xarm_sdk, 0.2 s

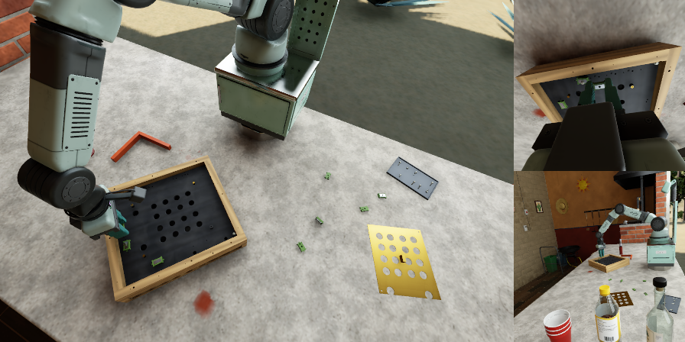R 565 -117 82, 0 0 -100, -60 -80 0, 22. Camera 604 231 644, -51 -19 -84, -44 89 6
arm.set_servo_cartesian([564.8, -116.8, 82.5, 179.8, -0.1, -37.2])
arm.set_gripper_position(201)

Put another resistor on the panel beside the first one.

arm.set_servo_cartesian([565.9, -117.2, 77.6, 179.8, -0.1, -37.2])
arm.set_gripper_position(150)
